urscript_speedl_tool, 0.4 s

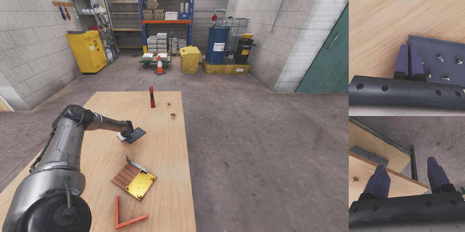R 375 456 -163, 0 100 1, 70 0 -72, 66. L -350 712 669, -37 87 34, 65 -3 76, 3. Base. Head 61 38. Camera 735, 0 61 79, 100 0 0

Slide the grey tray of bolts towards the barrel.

speedl(in_tool([0.000, 0.000, 0.000, 0.00, 0.00, 0.00]), a=5) # right
rq_move(76) # right
speedl(in_tool([-0.013, -0.073, -0.011, 0.05, 0.01, -0.08]), a=5) # left
rq_move(255) # left
set_base([0.000, 0.000, 0.000])
set_head([0.00, 0.00])
